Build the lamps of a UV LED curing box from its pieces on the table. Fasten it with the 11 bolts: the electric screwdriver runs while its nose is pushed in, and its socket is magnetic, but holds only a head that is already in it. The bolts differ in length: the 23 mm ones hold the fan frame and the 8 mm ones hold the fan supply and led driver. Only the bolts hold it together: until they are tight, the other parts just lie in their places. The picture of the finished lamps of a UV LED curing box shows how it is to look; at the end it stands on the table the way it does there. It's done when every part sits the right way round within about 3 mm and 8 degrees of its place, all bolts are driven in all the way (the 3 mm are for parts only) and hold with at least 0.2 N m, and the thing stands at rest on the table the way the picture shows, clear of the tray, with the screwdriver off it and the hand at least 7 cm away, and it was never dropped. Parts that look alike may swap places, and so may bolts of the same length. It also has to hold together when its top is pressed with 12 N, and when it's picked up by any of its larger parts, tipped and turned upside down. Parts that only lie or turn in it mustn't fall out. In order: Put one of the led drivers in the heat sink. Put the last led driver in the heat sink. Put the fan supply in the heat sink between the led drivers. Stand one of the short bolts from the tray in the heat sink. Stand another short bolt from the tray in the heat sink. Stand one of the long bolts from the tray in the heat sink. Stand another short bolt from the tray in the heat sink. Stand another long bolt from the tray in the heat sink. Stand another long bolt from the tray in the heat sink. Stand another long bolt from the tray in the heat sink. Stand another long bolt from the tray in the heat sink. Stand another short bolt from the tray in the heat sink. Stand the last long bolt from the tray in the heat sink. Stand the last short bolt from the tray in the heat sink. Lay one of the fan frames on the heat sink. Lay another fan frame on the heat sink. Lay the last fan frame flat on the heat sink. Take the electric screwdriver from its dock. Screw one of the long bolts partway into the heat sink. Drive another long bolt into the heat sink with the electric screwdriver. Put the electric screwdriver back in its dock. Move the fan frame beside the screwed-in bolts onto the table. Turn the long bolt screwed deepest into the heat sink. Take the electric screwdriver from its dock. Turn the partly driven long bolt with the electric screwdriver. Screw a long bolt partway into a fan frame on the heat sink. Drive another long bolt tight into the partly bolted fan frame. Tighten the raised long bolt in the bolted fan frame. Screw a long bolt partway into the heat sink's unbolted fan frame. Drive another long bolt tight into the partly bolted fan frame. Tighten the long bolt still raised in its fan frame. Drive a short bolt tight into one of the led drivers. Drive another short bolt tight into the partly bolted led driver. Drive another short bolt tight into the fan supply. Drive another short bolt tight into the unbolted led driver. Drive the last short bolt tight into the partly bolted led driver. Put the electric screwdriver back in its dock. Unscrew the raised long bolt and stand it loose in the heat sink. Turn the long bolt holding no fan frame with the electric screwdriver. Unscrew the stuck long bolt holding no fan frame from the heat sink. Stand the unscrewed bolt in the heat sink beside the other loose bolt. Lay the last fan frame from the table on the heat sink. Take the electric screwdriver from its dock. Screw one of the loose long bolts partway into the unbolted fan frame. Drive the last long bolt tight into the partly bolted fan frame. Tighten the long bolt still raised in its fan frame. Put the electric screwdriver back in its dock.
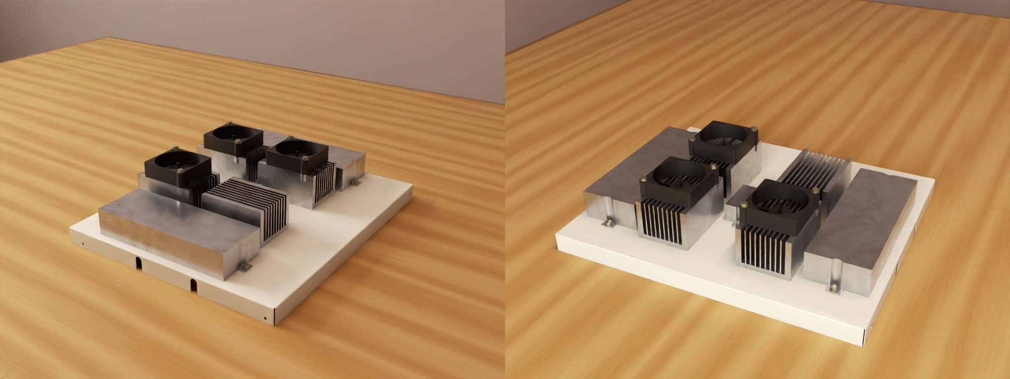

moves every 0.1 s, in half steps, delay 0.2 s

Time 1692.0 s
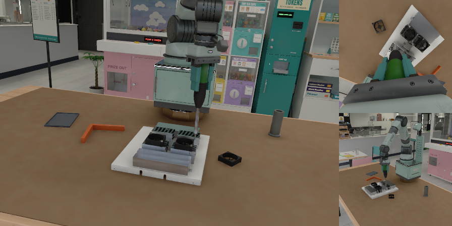C519 R526550456500600500418500442037e530431511

hold
hold
hold
Re511502502
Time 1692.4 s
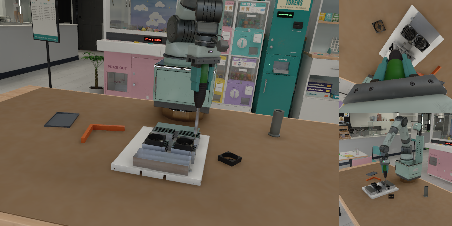C519 R526550456500600500418500442037e530431511

R500498500500498500500
R500496500500484500500
R500496500500468500500
R500496500500448500500
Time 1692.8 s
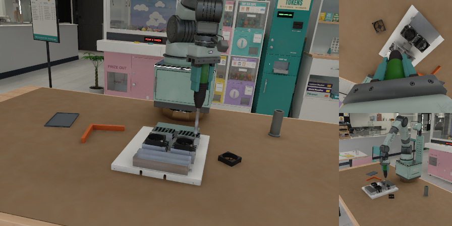C519 R526550456500600500421500439037e531431511

R500494500500430500500
R500494500500408500500
R500494500500392500500
R500494500500386500500
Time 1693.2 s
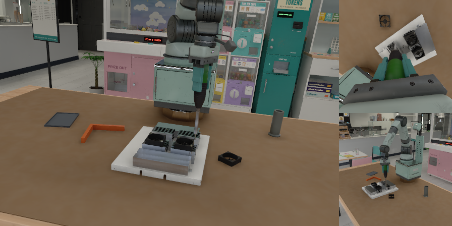C519 R526550456500600500459500409037e528430511

R500494500500382500500
R500494500500384500500
R499496498500384500500
R499496498500384500500
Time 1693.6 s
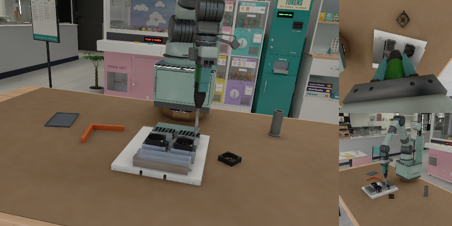C519 R526550457500600500539500408037e522430510

R497496499500384500500
R498496501499382498500
R498496501500380500500
R500496500498384501500
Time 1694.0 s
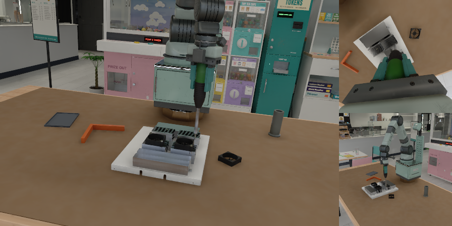C519 R526549457501600500595499468037e515430510

R499496498500384500500
R499496498500386500500
R499496498498384501500
R500496500498384501500
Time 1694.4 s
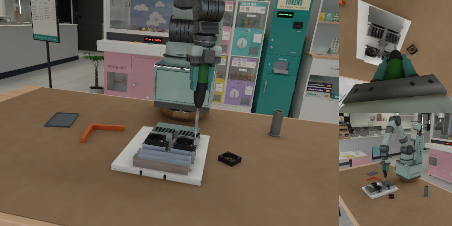C519 R526549456501600501587499549037e510431509

R499496498500384500500e462508494
R499496498498382501500
R499496498498384501500
R500496500498384501500
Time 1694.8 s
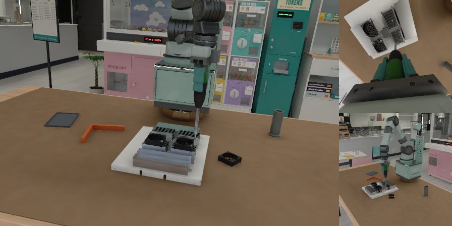C519 R526549456500600501522499598037e502432507

R499496498498384501500
R499496498498382501500
R499496498498382501500
R499496498498384501500
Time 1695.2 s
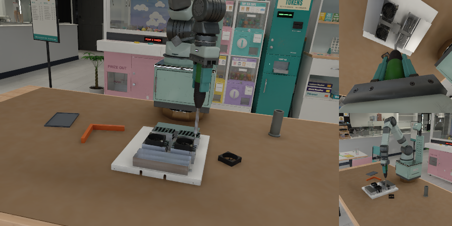C519 R526549456500600501442500581037e495434506

R499496498498380501500
R499496498498384501500
R500496500498386501500
R500496500498400501500
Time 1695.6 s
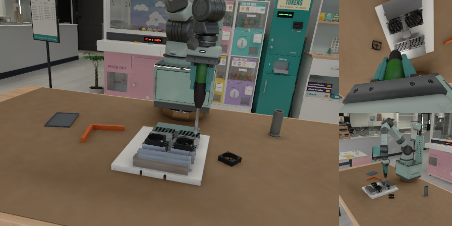C519 R526549456500600501401500511037e486439504

R500496500498414501500
R500496500498426501500
R500496500498438501500e472520495
R500496500498462501500
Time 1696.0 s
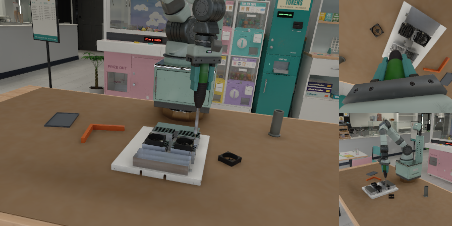C519 R526549456500600500414500449037e479443503

hold
hold
hold
hold
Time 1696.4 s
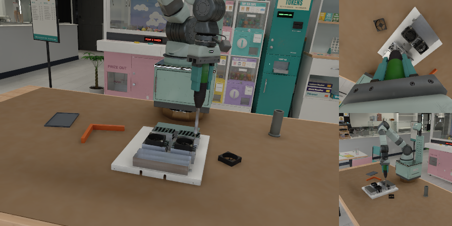C519 R526549456500600500424500435037e476445502

hold
R499492498
R500488500500502500500e489504502
R500490500500516500500e487508499
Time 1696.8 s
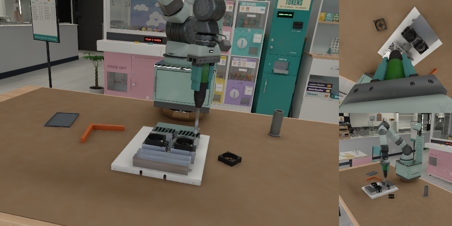C519 R526549456500600500424500435037e476445502

R501496502500534500500
R501498502500556500500
R500498500500574500500
R500498500500594500500
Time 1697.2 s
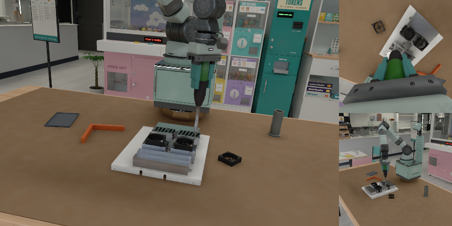C519 R526548456500600500411500454037e476444503

R499498498500610500500e552466513
R500496500500616500500
R500496500500618500500
R498496501500618500500
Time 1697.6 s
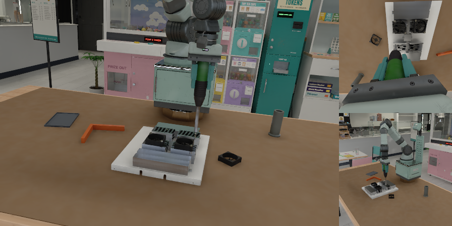C519 R526548456500600500403500525037e486438505

R498496501501618502500
R500496500501618502500
R500496500500620500500
R500498500498618501500
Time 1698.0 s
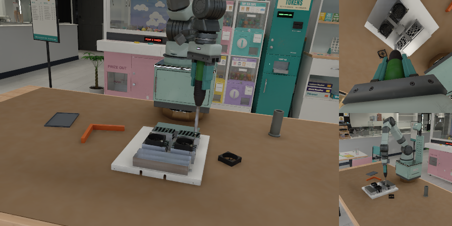C519 R526548456500600501454499589037e495434507

R498498501500618500500
R501498502500618500500
R500496500500620500500
R500498500500620500500
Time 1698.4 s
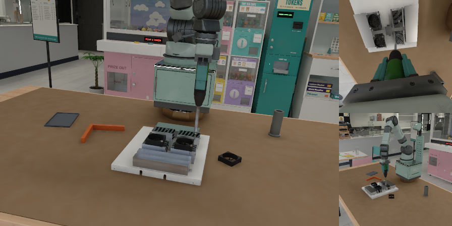C519 R526548456500600500536500593037e503431509

R500498500500618500500
R501498502500618500500
R501498502500616500500
R500498500500616500500
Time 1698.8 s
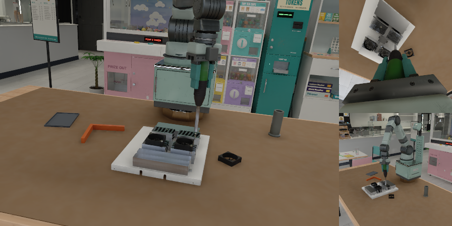C519 R526548457500600500594500534037e510430510

R502498499500618500500
R502498499500616500500
R500496500500618500500
R500496500500618500500
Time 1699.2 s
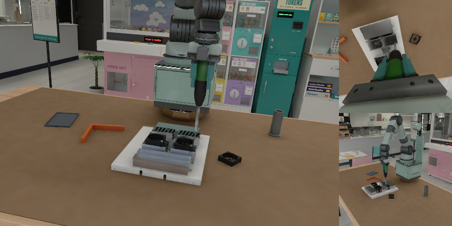C519 R526548457500600500589500454037e516429511

R500498500500620500500
R500498500500620500500
R499498498500616500500
R502498499500618500500
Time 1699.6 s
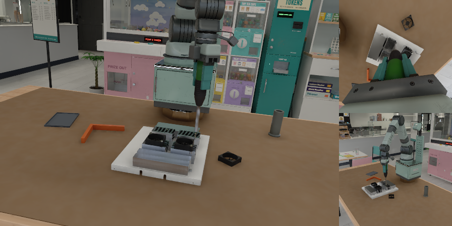C519 R526548456500600500524500403037e521429512

R502498499500614500500
R500498500498600501500
R498498501498582501500
R500498500500564500500
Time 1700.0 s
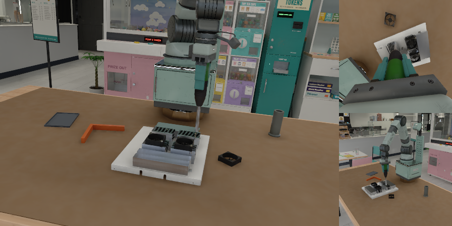C519 R526548456500600500448500415037e527430512

R500498500500544500500
R500498500500524500500
hold
hold
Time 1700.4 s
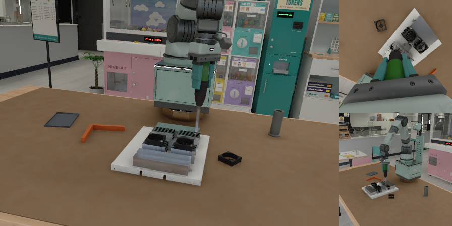C519 R526548456500600500422500438037e530430512

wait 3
R499500498500504500500e494502495
R499504498500506500500
R498508501
R501508502
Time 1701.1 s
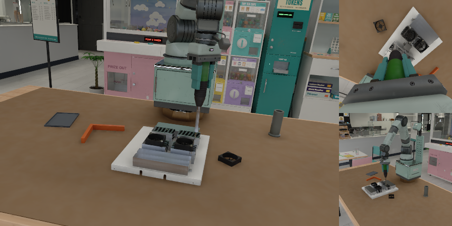C519 R526549456500600500420500440037e529430512

R500498500
hold
hold
hold
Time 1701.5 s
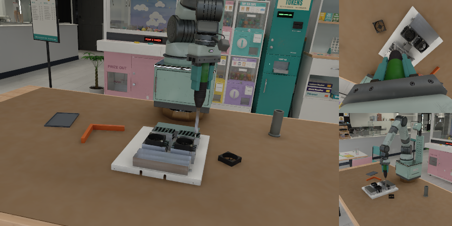C519 R526549456500600500420500440037e529430512

R500498500
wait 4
R500500500
R501500502502502499500
R499500503
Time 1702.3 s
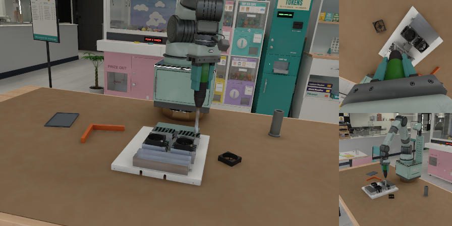C519 R526549456500600500420500440037e529430512

R499500503
R499500503
hold
R500500500
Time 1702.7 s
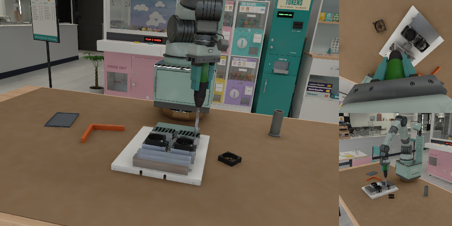C519 R526549457501600500420501441037e529430512

R499500498500502500500
R501500497
hold
hold
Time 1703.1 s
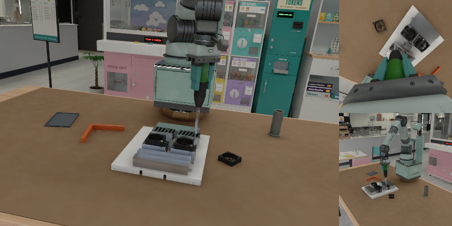C519 R526549456501600500419501441037e529430511

R500498500
hold
hold
hold
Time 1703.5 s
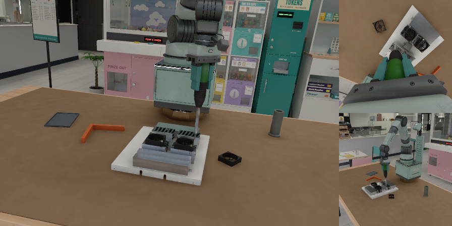C519 R526549456501600500419501441037e529430512

Re514502500
R500498500500498500500
R500500500500494500500
R500500500500490500500
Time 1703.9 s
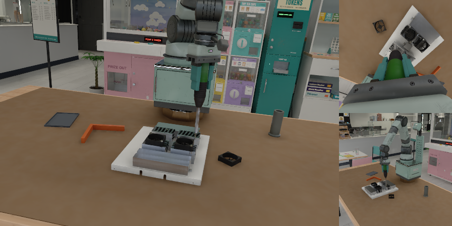C519 R526549456501600500419501441037e531430512

R500500500500486500500
R500500500500484500500
R500500500500486500500
R500498500500490500500
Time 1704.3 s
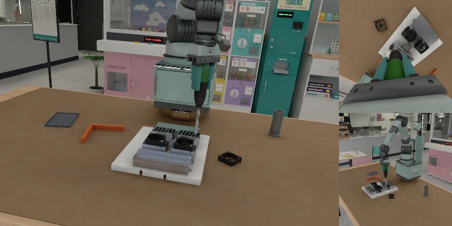C519 R526549456501600500425501434037e530430512

hold
R500500500
hold
hold
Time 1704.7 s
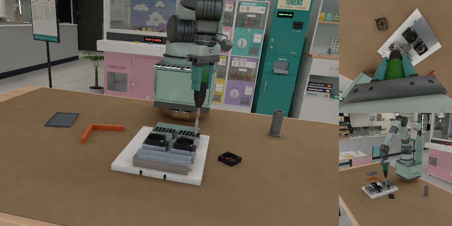C519 R526549456500600500428501431037e530430512

hold
hold
hold
R500500500500496500500
R500500500500494500500
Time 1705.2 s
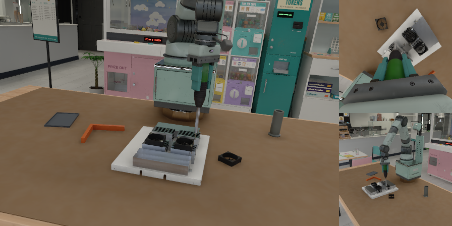C519 R526549456500600500428501431037e530430512

R500500500500488500500
R500498500500484500500
R500498500500484500500
R500500500500488500500
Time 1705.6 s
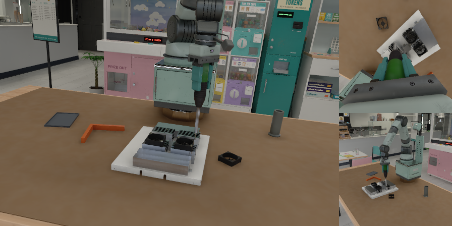C519 R526549456500600500434500425037e529430512

R500500500500492500500
hold
hold
hold
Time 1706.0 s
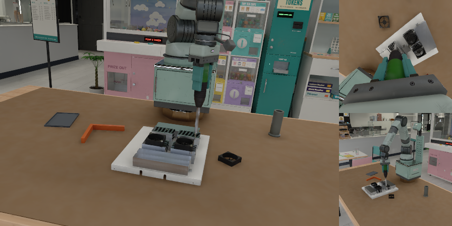C519 R526549456500600501438501421037e529430511

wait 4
R500500500500496500500
R500500500500492500500
R500500500500488500500
R500498500500486500500
R500500500500484500500
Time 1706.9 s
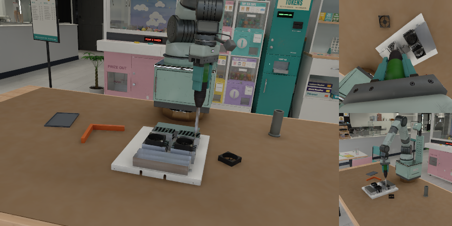C519 R526549456500600501441500419037e529430511

R500500500500488500500
R500500500500492500500
hold
R500498500
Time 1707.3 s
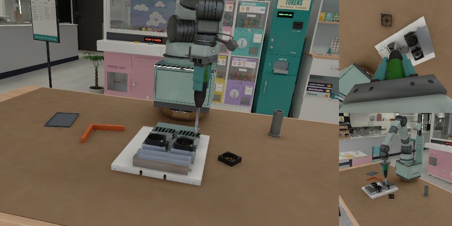C519 R526549457500600501449500414037e528430511

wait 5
R500500500500498500500
R500500500500492500500
R500500500500488500500
R500500500500484500500
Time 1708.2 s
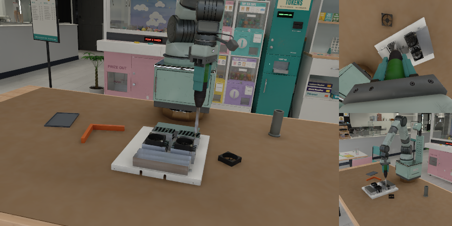C519 R526549457500600501452500412037e528430511

R500500500500484500500
R500500500500488500500
R500500500499492498500
hold
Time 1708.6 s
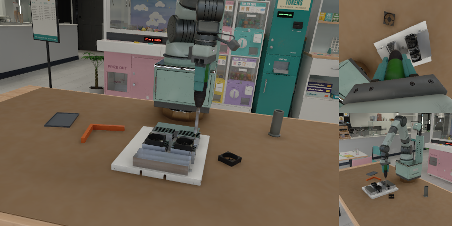C519 R526549457500600501461500408037e527430511

hold
hold
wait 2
Re519504499
R502500499500500500500
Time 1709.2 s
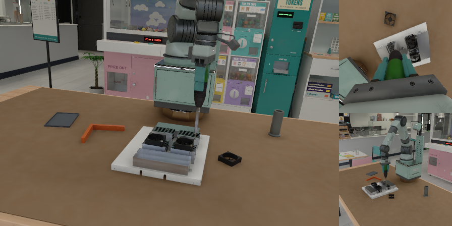C519 R526549457500600500463500407037e527430511

R502500499500496500500
R500500500500492500500
R500500500500488500500
R500500500500484500500
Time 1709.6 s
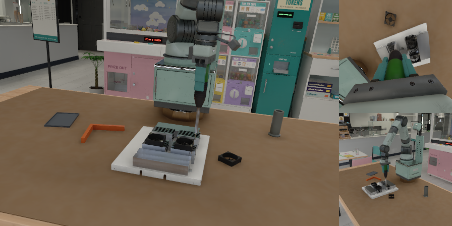C519 R526549456500600500465501406037e529430511

R500500500500484500500
R500500500500488500500
R500498500
R500498500500498500500
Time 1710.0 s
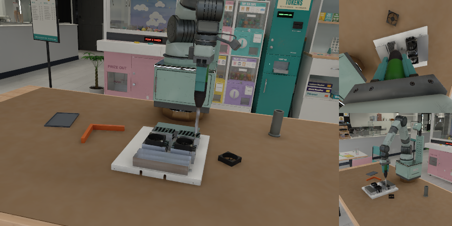C519 R526549456500600500475500403037e529430511

hold
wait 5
R500500500500496500500
R500502500500490500500
R500502500500484500500
